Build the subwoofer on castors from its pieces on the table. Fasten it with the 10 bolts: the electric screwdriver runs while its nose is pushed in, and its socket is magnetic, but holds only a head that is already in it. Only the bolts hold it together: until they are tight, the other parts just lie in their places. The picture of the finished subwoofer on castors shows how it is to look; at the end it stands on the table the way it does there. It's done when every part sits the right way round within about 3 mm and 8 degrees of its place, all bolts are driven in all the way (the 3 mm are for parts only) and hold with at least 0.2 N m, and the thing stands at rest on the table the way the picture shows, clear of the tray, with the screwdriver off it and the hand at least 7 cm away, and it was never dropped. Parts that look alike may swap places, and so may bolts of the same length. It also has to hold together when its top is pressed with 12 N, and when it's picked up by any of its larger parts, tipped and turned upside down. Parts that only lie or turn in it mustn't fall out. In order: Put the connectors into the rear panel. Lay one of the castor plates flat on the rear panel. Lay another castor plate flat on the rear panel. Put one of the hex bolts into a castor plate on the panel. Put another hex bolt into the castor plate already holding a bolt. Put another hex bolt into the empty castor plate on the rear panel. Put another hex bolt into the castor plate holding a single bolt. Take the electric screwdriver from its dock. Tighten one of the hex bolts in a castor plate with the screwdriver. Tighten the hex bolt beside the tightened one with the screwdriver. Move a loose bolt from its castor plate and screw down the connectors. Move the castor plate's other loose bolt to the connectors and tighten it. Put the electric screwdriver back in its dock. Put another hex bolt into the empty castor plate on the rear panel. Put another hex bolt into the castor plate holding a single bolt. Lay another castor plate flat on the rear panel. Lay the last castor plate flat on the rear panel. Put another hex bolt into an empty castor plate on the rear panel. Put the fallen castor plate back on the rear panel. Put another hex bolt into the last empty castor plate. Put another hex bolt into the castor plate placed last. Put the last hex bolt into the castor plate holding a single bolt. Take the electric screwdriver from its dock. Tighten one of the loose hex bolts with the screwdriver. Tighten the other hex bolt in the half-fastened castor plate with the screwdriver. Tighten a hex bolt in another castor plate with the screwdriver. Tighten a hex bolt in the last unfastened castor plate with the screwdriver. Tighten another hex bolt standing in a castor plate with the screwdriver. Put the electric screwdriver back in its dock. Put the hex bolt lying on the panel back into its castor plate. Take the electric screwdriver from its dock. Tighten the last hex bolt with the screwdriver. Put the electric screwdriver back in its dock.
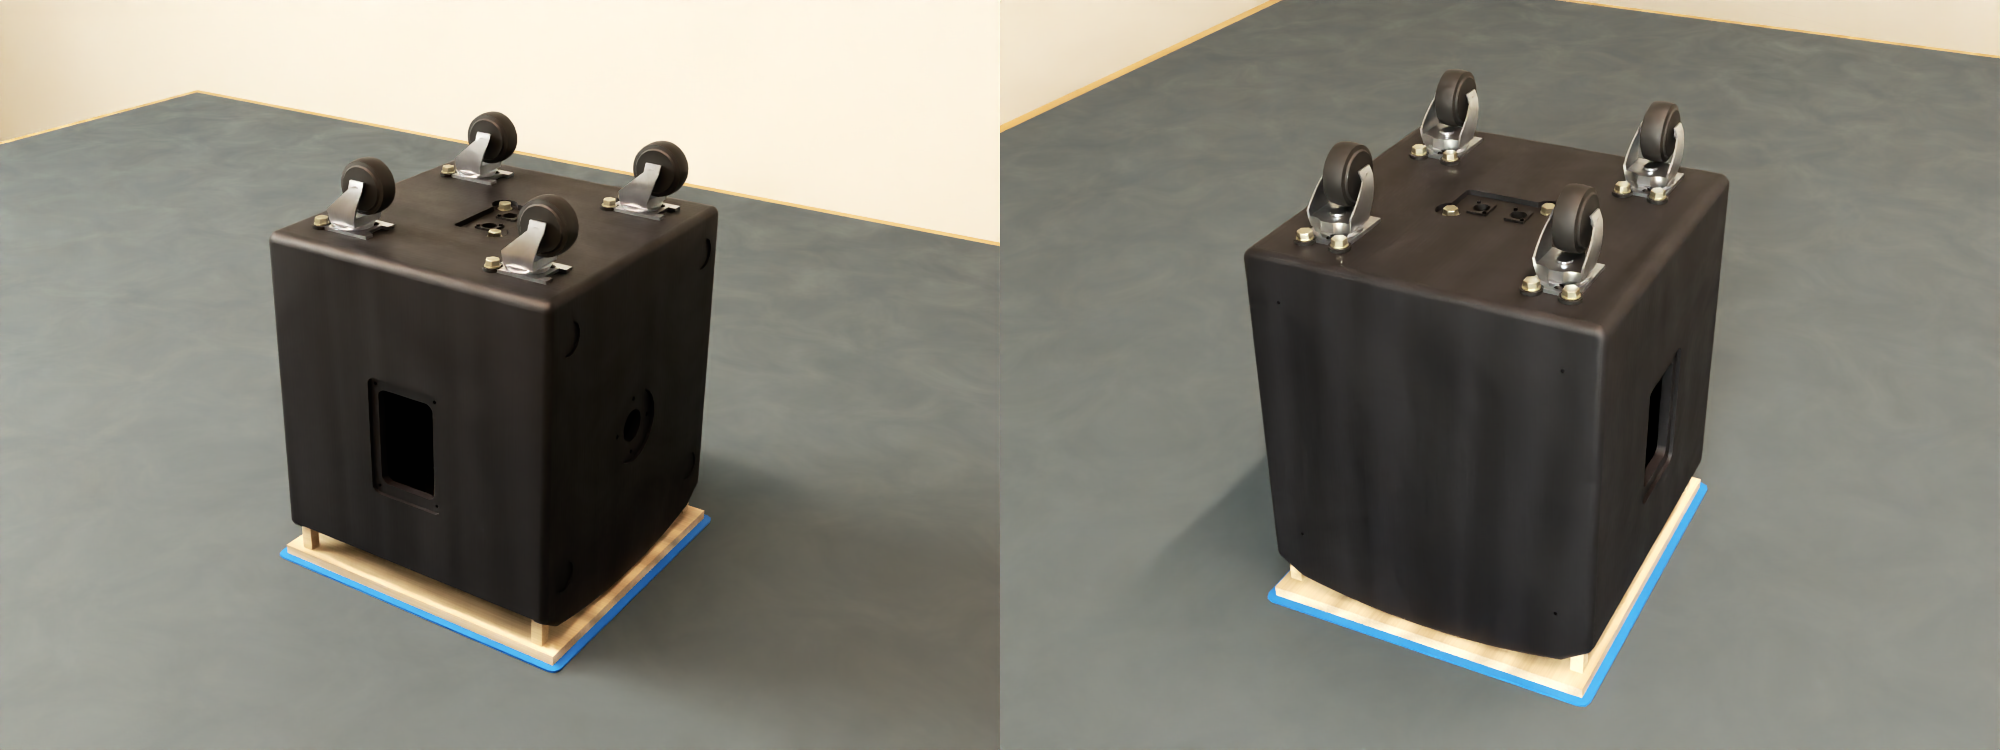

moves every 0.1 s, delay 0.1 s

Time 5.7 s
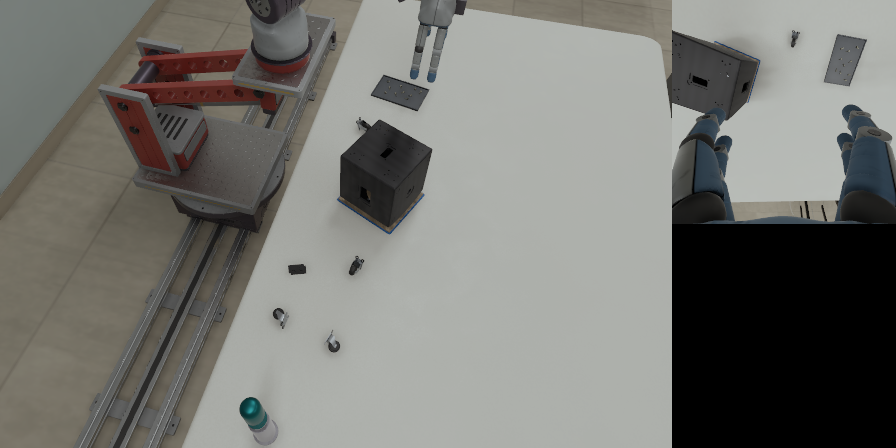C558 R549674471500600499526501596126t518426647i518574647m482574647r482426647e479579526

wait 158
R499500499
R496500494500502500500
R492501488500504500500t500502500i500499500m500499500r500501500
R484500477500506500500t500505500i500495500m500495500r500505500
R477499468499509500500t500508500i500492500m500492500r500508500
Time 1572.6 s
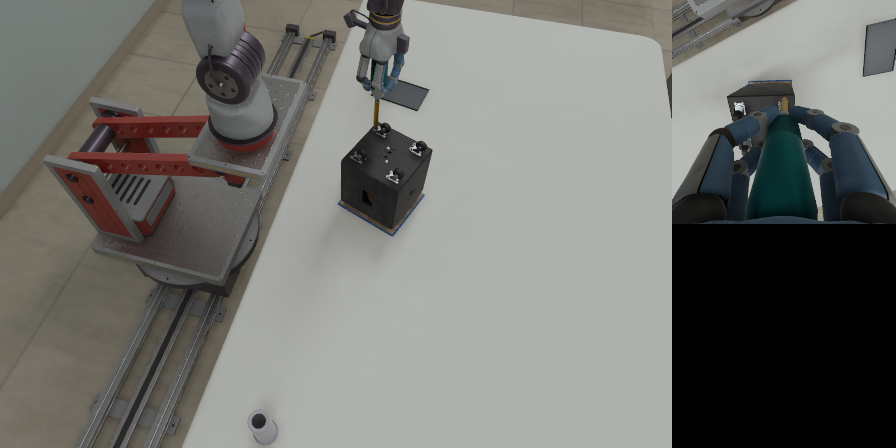C558 R521677448501600498558501581011t520487645i518514646m482505643r482494643e437576470

R500501500
R500501500
hold
hold
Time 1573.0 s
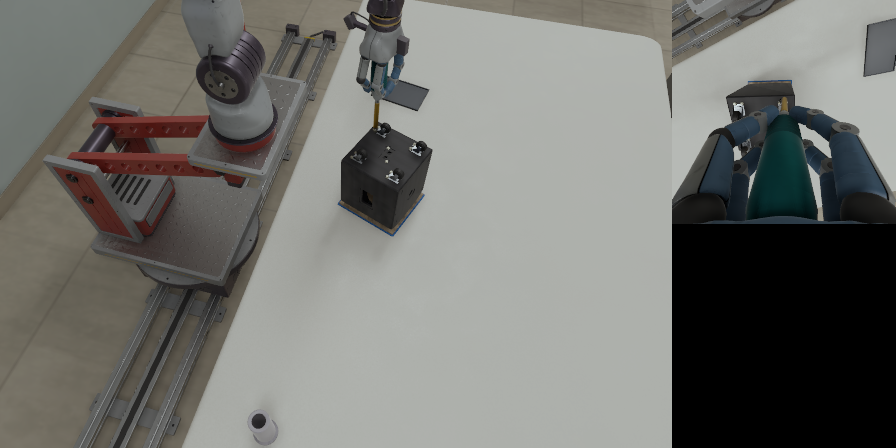C558 R521678448501600498558501581011t520487645i518514646m482505643r482494643e437576470

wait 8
R499499499
R499499498
R499499497
hold
R500499498
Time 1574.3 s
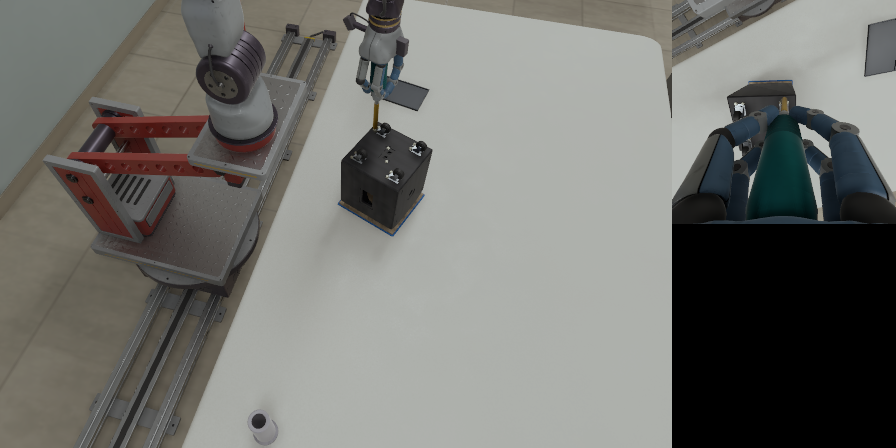C558 R521678447501600498558501581011t520487645i518514646m482505643r482494643e437576470

R500499498
R500499497
R499499498
R499499498
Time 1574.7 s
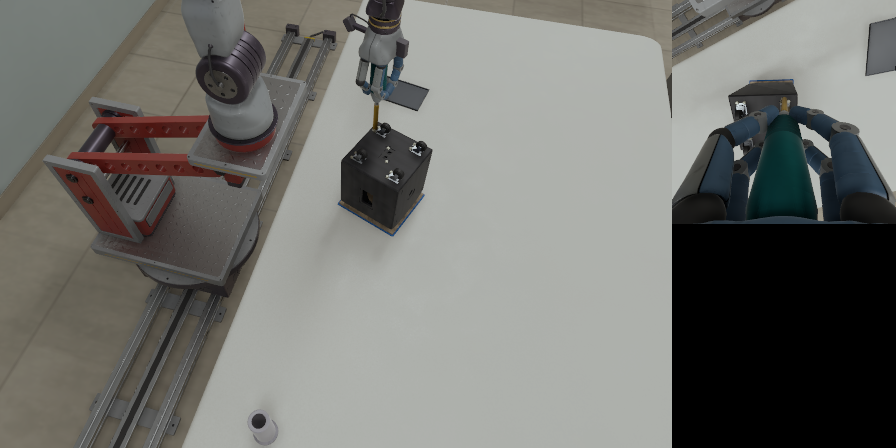C558 R521678446501600498558501581011t520487645i518514646m482505643r482494643e437576470

R499499498
R500499497
R500499497
R500499498
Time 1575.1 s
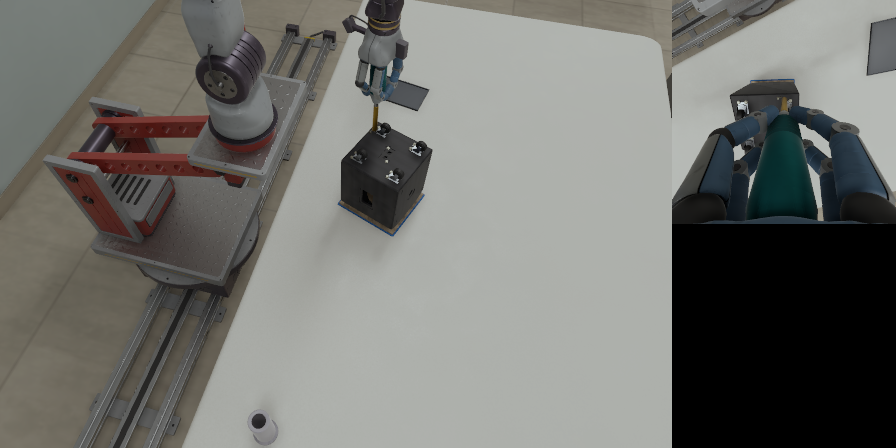C558 R521678445501600498558501581011t520487645i518514646m482505643r482494643e437576470

R499499498
R499499498
R500499497
R500499498
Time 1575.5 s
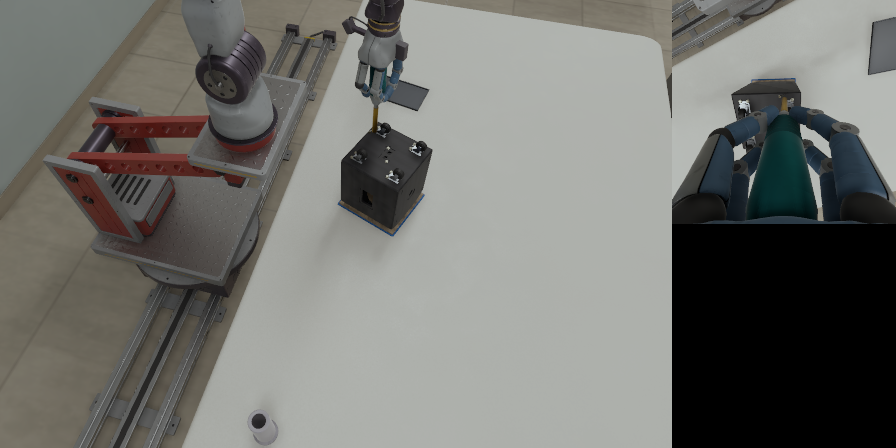C558 R520678444501600498558501581011t520487645i518514646m482505643r482494643e437576470

R500499498
R499499498
R499499497
R499499498
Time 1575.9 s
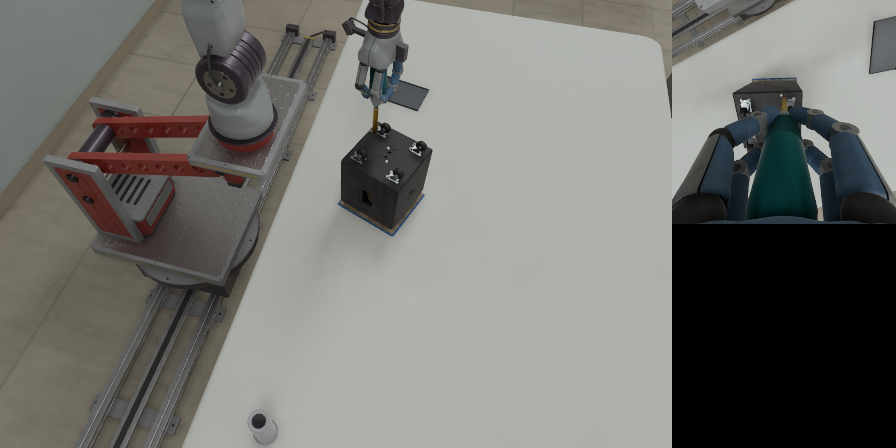C558 R520678443501600498558501581011t520487645i518514646m482505643r482494643e438576470

R500499498
R500499498
R500499497
R499499497
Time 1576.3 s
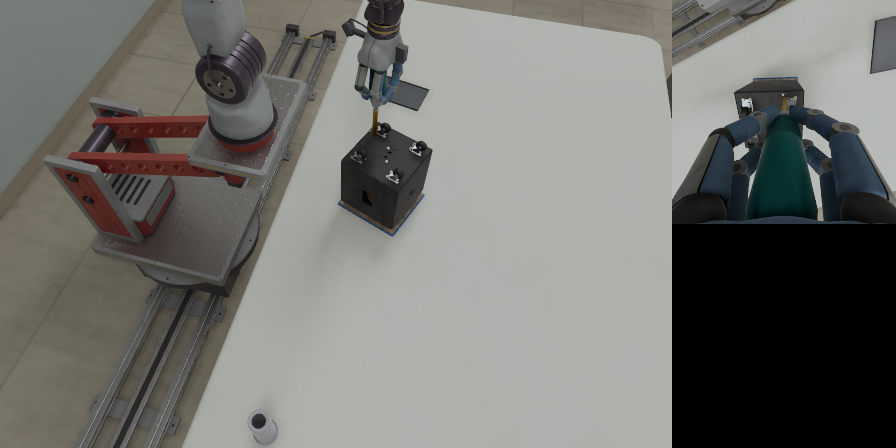C558 R520678442501600498558501581011t520487645i518514646m482505643r482494643e438576470

hold
R499499498
hold
R500499499
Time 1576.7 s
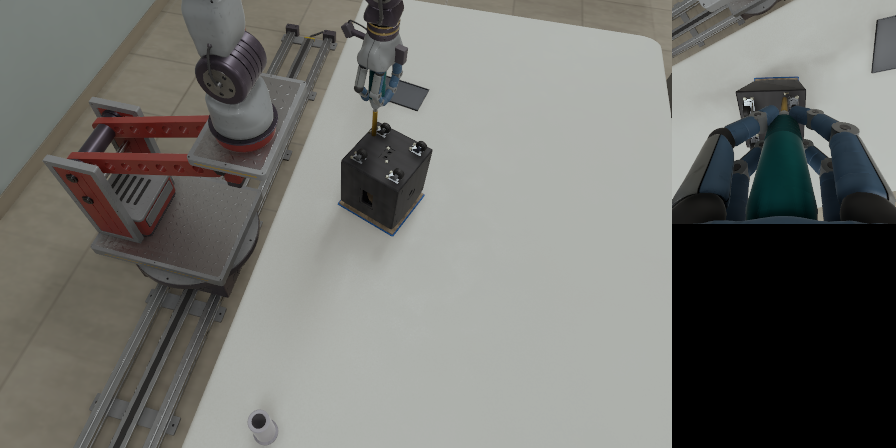C558 R520678441501600498558501581011t520487645i518514646m482505643r482494643e438576470

hold
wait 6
R500498500
R500496500
R500493500
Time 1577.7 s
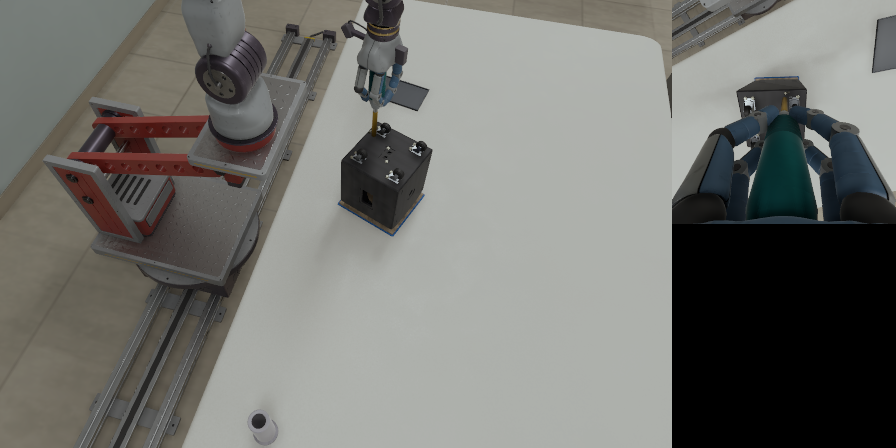C558 R520677441501600498558501581011t520487645i518514646m482505643r482494643e438576470

R501490500
R504485498
R506480495
R505481494t498514493i500478488r500516491
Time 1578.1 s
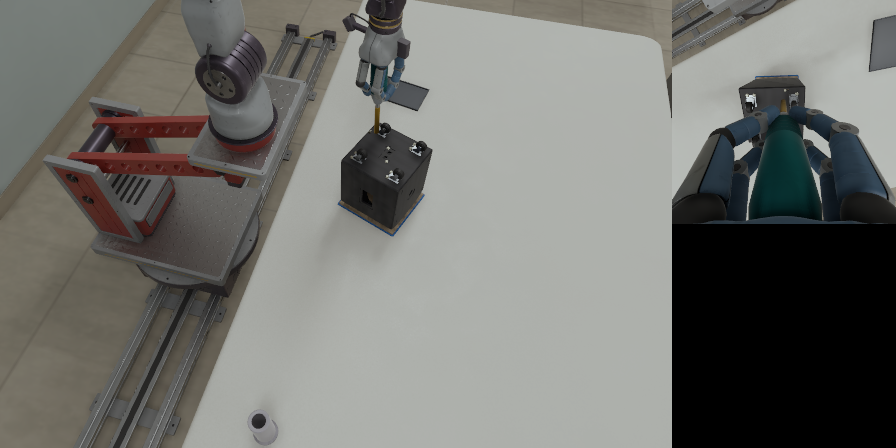C558 R521673440501600498558501581009t520488645i518513646m482505643r482494643e437576470

R504485495i500479489m500485492r500515492
R502491497
Rt498513494m500486492
Ri500480490r500514492
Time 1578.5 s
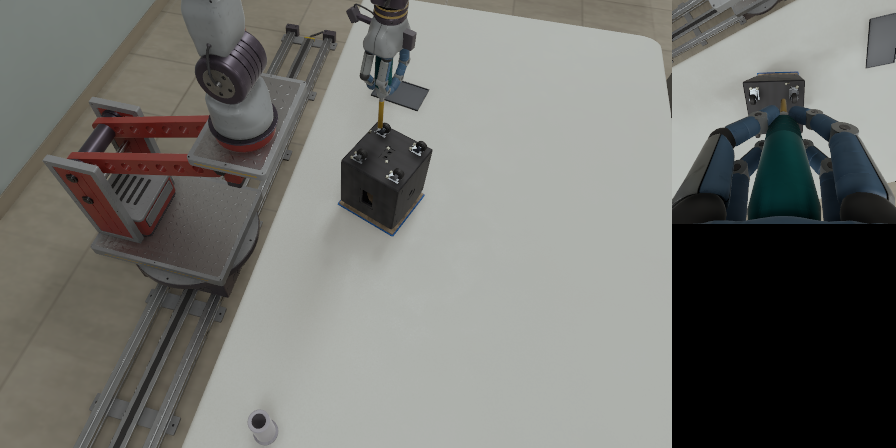C558 R522668439501600498558501581009t520488645i518513646m482506643r482494643e437576470

hold
hold
Rt498512494i500481491m500487493r500514493
Rr500513493
hold
hold
hold
hold
hold
Rm500488493
Ri500482491
hold
hold
hold
hold
Rr500514492
hold
hold
Rm500487493
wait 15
Rt498511495
hold
hold
hold
Rm500488493
Ri500482492
hold
Ri500483492
hold
hold
hold
hold
Rm500488494
hold
hold
hold
hold
Rt498510495
Rt498511495i500482491m500489494r500511494
R497503505
R493508511501500501500r500512494
R491510515502500501500
R492510515503500501500
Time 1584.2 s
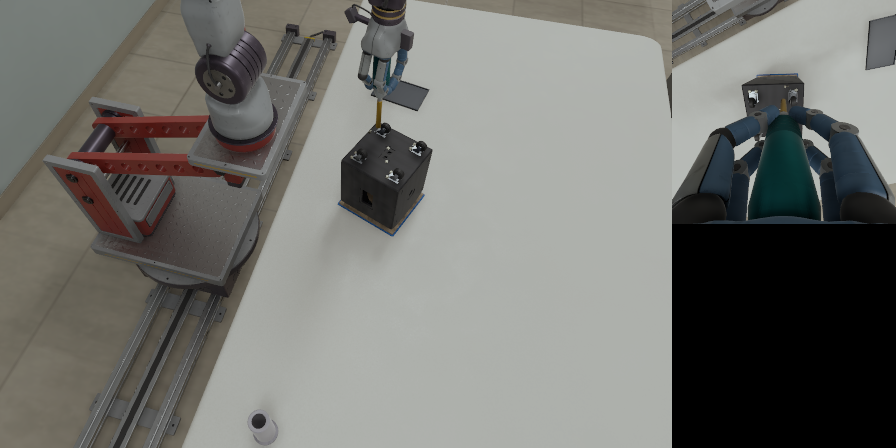C558 R521669441500600499558501581010t520488645i518513646m482506643r482494643e436576470

R494510511
R498510505501500501500r500511494
R499508501
R500505500
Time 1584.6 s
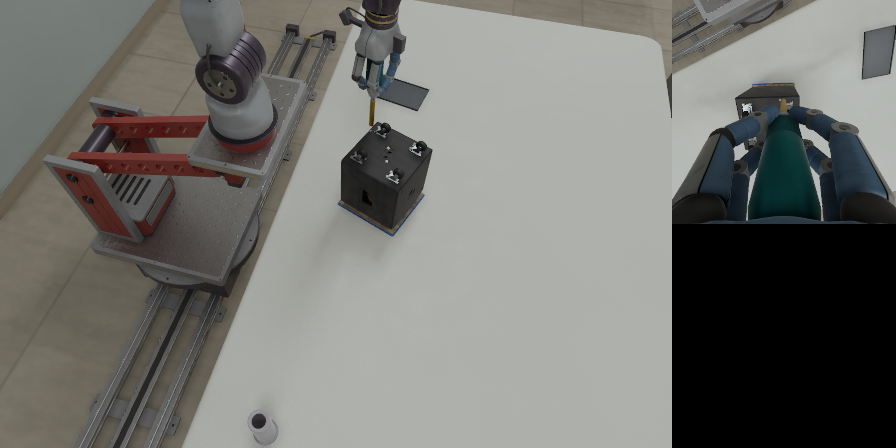C558 R518674445499600501558499581010t520488645i518513646m482506643r482494643e435576470

R500502500
hold
hold
hold
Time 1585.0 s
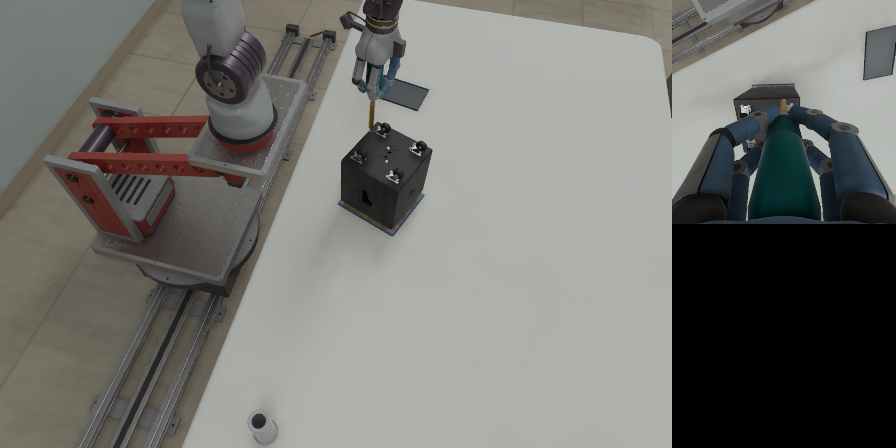C558 R519676445499600501558499581010t520488645i518513646m482506643r482494643e436576470

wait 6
R500499501
R501500501
R501501500
R500502500
hold
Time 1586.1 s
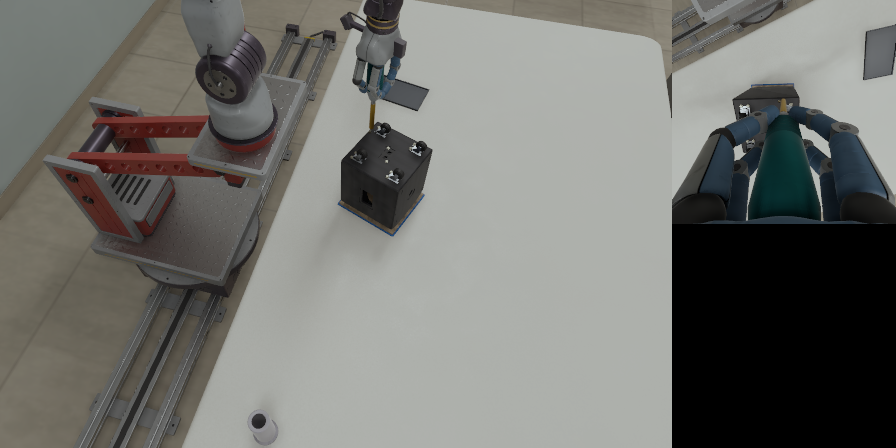C558 R519676446499600501558499581010t520488645i518513646m482506643r482494643e437576470

R500501500
hold
R500500500
hold
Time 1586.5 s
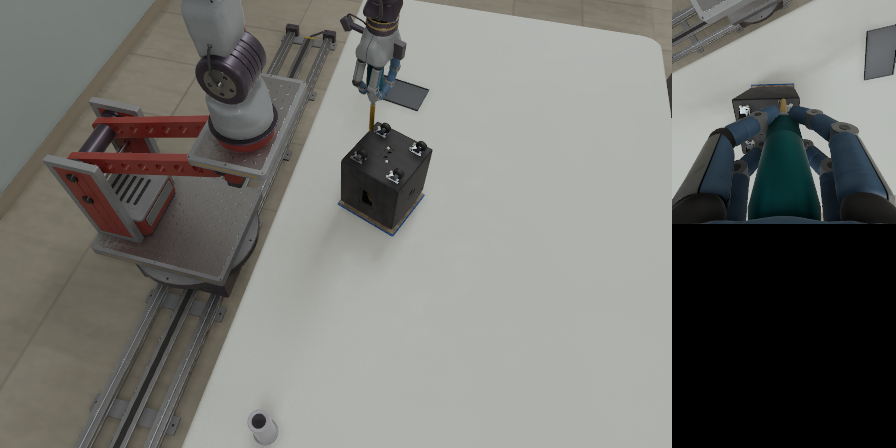C558 R519677446499600501558499581010t520488645i518513646m482506643r482494643e437576470

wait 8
R500499499
R499499498
R499499497
hold
R500499498
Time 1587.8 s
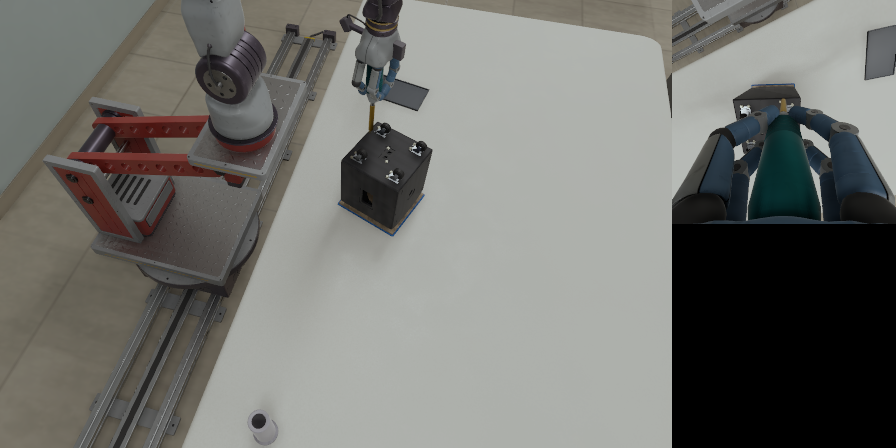C558 R519677445499600502558499581010t520488645i518513646m482506643r482494643e437576470

R499499498
R499499498
R499499498
R500499498
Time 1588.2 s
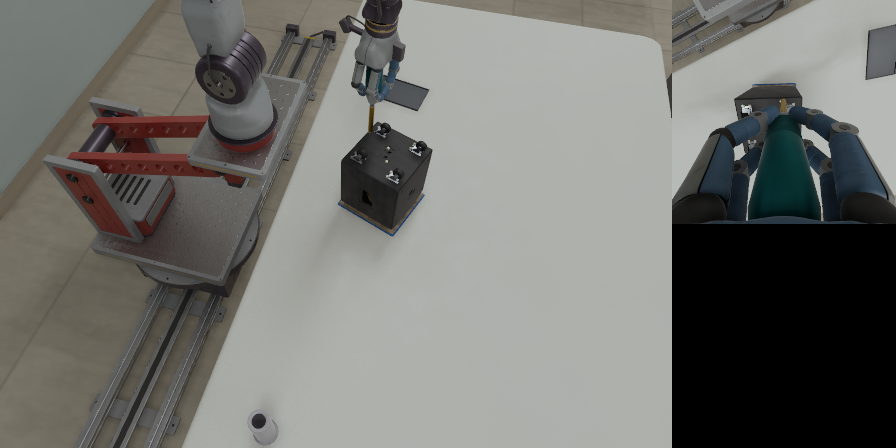C558 R518677444499600502558499581010t520488645i518513646m482506643r482494643e437576470

R500499498
R499499498
R499499498
R499499498
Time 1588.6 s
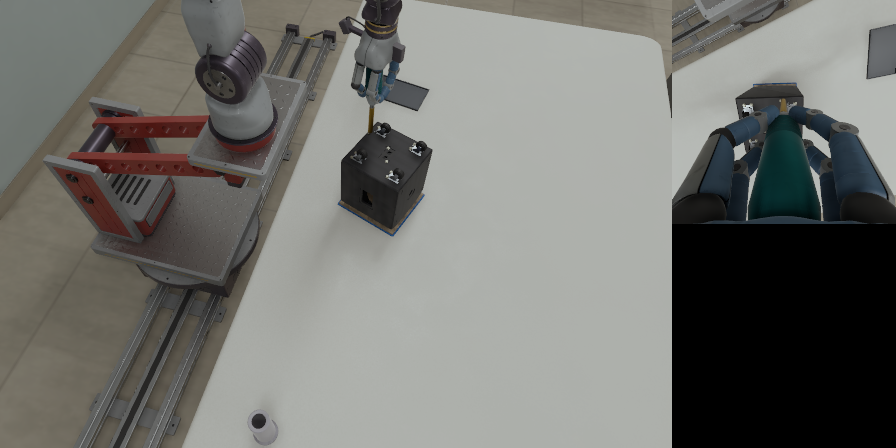C558 R518677443499600502558499581010t520488645i518513646m482506643r482494643e437576470

R500499498
R499499497
hold
R499499498
